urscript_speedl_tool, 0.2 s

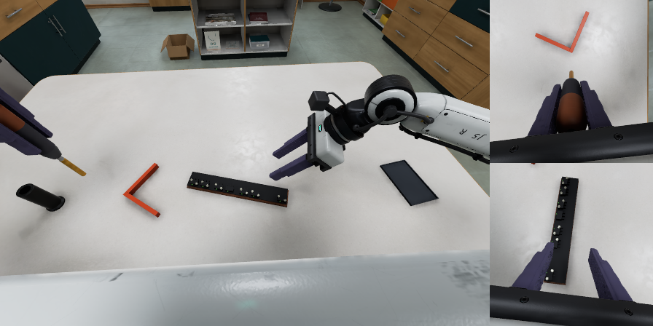R 85 402 265, -54 84 8, 20 4 98, 60. L -407 274 236, 1 100 0, 5 0 -100, 32. Base. Camera 533, 0 83 56, 100 0 0

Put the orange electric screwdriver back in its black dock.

speedl(in_tool([-0.170, 0.026, -0.170, 0.06, -0.35, 0.03]), a=5) # right
rq_move(135) # right
speedl(in_tool([-0.225, 0.027, -0.002, 0.00, 0.00, 0.00]), a=5) # left
rq_move(211) # left
set_base([0.000, 0.000, 0.00])
